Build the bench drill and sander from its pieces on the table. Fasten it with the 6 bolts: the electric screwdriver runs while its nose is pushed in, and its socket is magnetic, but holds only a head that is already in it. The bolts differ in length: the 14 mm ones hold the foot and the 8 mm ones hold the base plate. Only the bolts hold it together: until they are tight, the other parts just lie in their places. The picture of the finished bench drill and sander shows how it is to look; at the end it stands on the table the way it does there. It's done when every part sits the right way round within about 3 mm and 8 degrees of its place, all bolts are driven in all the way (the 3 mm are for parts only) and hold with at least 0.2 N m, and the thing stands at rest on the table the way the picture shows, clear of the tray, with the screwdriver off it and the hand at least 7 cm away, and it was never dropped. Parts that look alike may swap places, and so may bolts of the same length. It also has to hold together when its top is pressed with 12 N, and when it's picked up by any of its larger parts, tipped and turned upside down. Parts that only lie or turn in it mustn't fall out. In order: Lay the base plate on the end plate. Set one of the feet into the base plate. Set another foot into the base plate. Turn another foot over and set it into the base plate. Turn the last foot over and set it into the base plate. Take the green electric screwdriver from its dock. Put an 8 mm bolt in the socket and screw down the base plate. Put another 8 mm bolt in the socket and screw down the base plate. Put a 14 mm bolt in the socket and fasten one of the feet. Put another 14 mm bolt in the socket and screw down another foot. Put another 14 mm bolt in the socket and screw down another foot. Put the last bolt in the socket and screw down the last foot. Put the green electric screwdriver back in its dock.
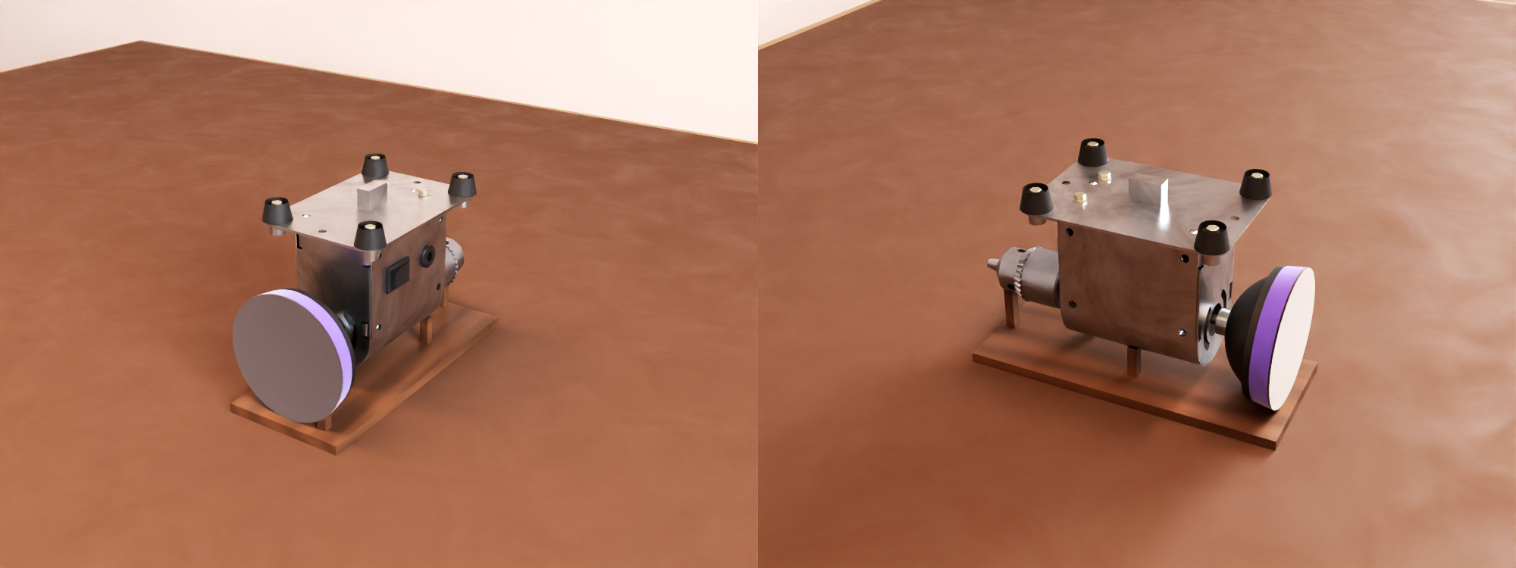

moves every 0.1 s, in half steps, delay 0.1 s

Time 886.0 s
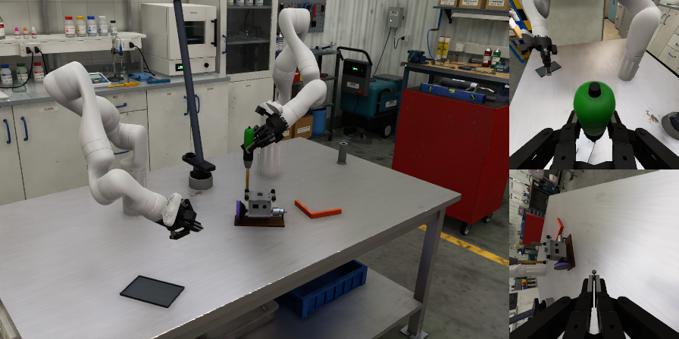C522 R462676568563558552486574434002e373574566 L496638642424555465458500591034e538536721

R518496527489482469500
R518496527487482469500
R515494524487484469500 L501508501
R515492524488484467500
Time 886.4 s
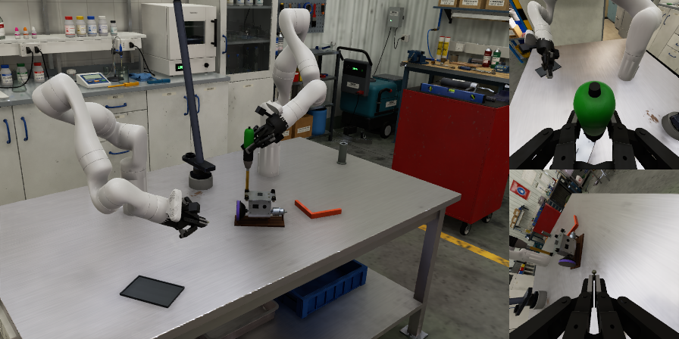C522 R466675574568548556512568427002e366582563 L496638642424555465458500591034e538536721

R514492523488484467500 L499508501
R512494524485486467500
R515494524485488467500
R516494526485488467500
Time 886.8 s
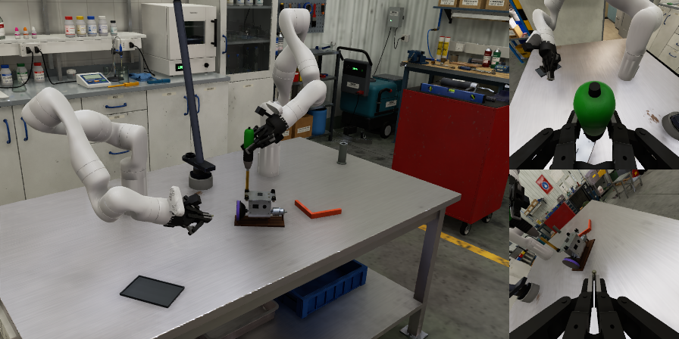C522 R469674579572537559535554424002e359593560 L496638642425555465457500590034e538536721

R516492526485488467500
R515494524484490466500
R516496523485492464500
R516496526487492466500
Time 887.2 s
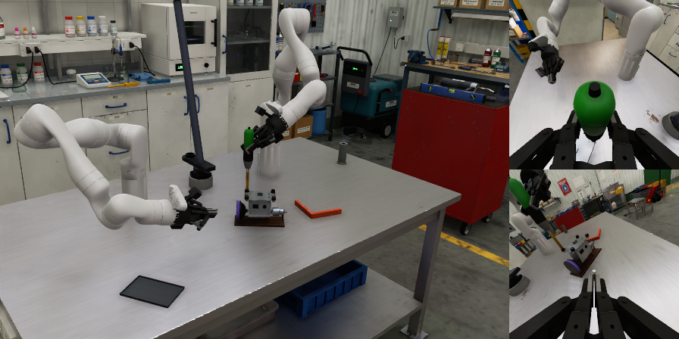C522 R472672583574527561551537422002e355602558 L496638642425555465457500590034e538536721

R519494526485492467500
R523494527484494466500
R532498533484496469500 L499506499
R537498536488498473500
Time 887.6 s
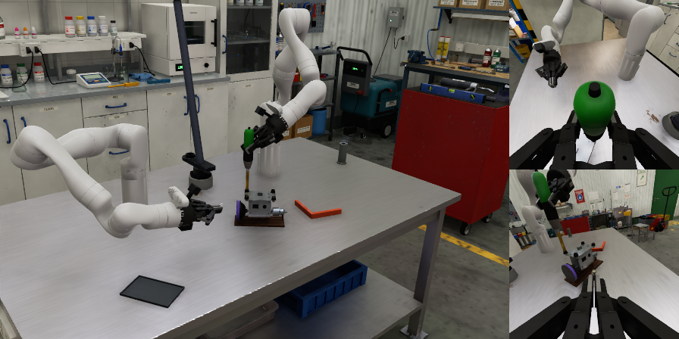C522 R477671590576514563562510423002e351621555 L496638642425555465457500590034e538536721

R537498536493498484500 L500506500
R530500529 L501508501
R517498517499500499500
hold
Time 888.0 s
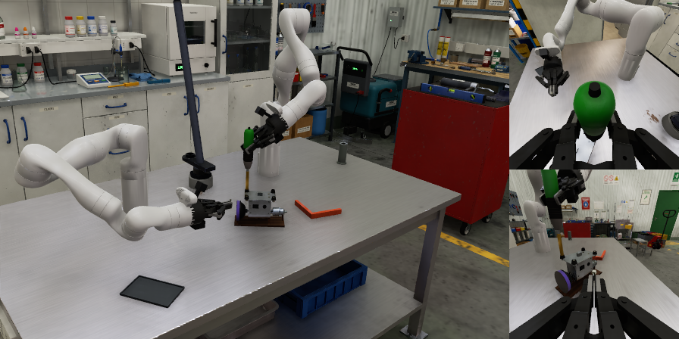C522 R483671596577509564564500423002e353627554 L496638642425555465458500591034e538536720

hold
hold
hold
hold
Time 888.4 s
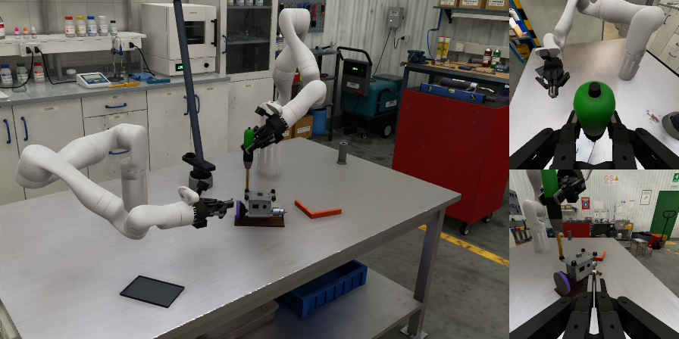C522 R484671597577509564564500423002e353627554 L496638642424555465457500591034e538536720

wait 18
L500504500
L501492501
L500474500
L497446489
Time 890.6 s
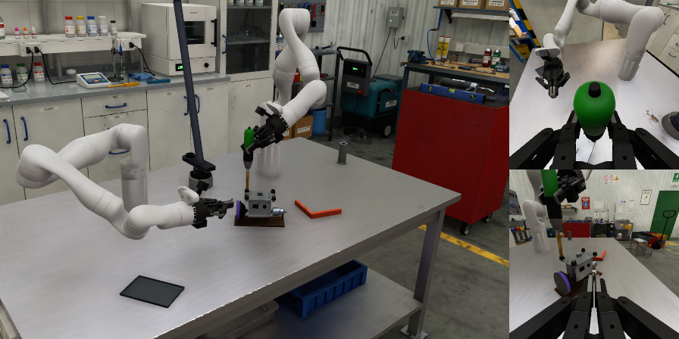C522 R484671597577509564564500423002e353627554 L496637642424555465457500591034e538536721

L491422470
L483434444
L475452422
L472468407
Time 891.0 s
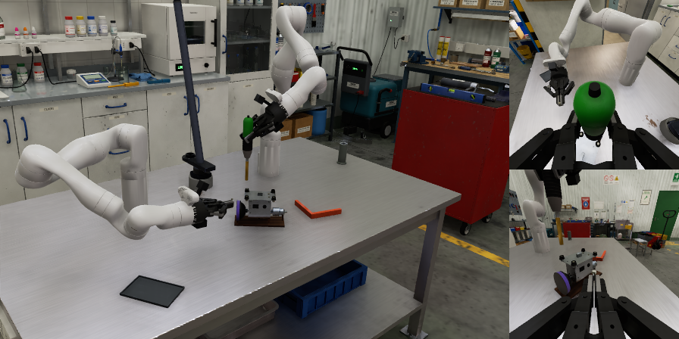C522 R484671597577509564564500423002e353627554 L495625636425556465457500590034e535534725

L474476403
L478484402
L478488402
L478496408
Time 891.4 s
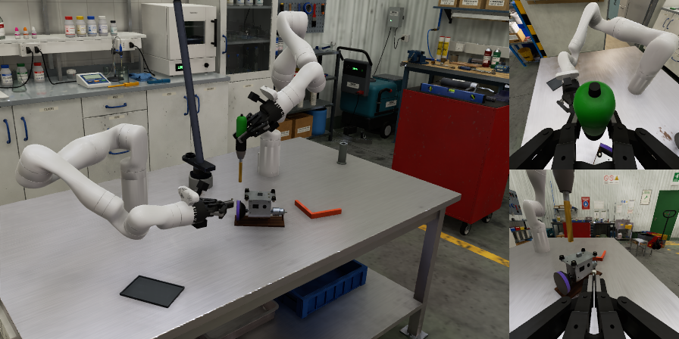C522 R484671597577509564564500423002e353627554 L489620615425556466458499591034e535539712

L478506416
L486522445
L493528476
L500520494
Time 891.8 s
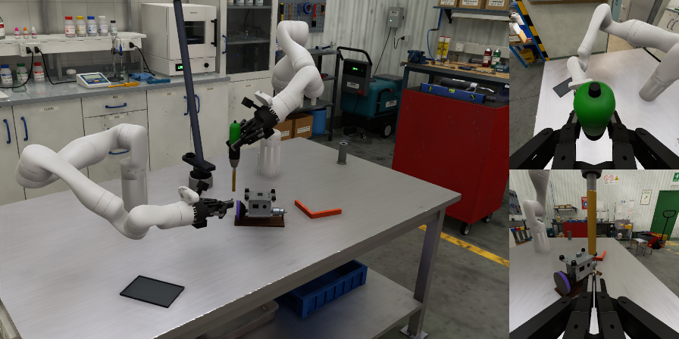C522 R484671597577509564564500423002e353627554 L485622599425556466458499591034e535547698

L500506500
hold
hold
hold
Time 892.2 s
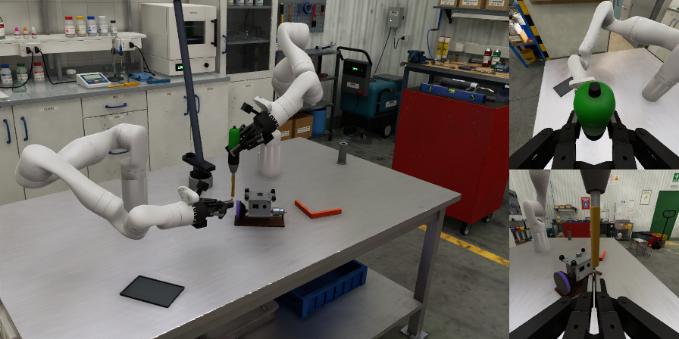C522 R484671597577509564564500423002e353627554 L485625598425556465458500591034e535547697

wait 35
L500500500
L499504499
L497508500
L499508501
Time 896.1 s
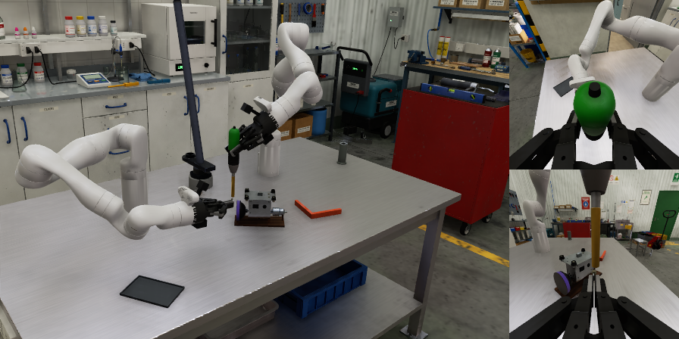C522 R484671597577509564564500423002e353627554 L484626598425556465458500591034e535548697

L499506501
L500504500
L499502501
L496500504
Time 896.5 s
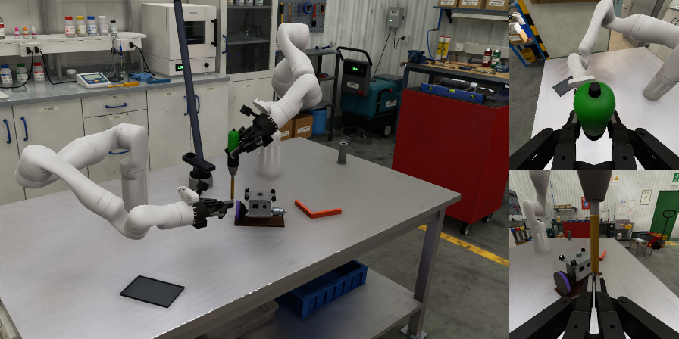C522 R484671597577509564564500423002e353627554 L484627598425556465458500591034e535548696

hold
L497498503
hold
hold
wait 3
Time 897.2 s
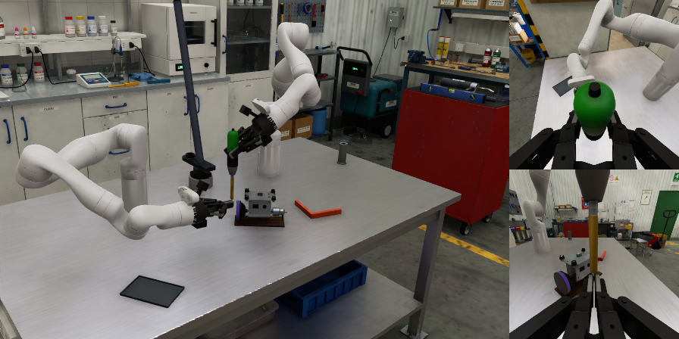C522 R484671597577509564564500423002e353627554 L484627598425556465458500591034e535547697

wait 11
L501500499
L502500496
L502500493
hold
L502498496
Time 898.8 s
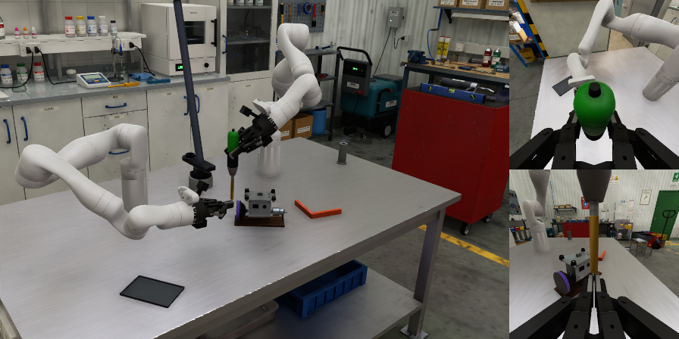C522 R484671597577509563564500423002e353627554 L484627598425556465458499591034e535548696

L503498497
L504500496
hold
hold
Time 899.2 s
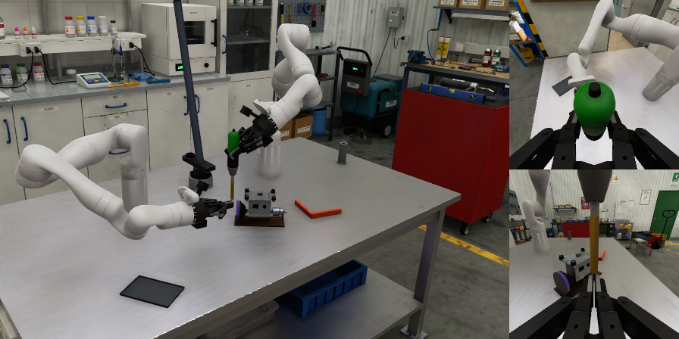C522 R484671597577509563564500423002e353627554 L484627597424556466458499591034e535548696

L501498499
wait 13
L501500499
L500502500
L498506504
L497508503
L499510501
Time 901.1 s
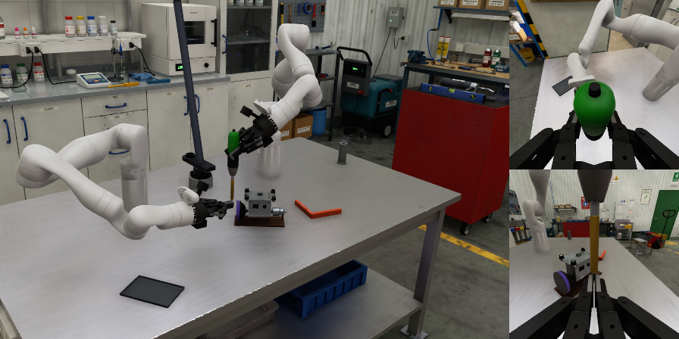C522 R484671597577509564564500423002e353627554 L484627598425556465457499590034e536548696

hold
L499510501
L500510500
L500512500
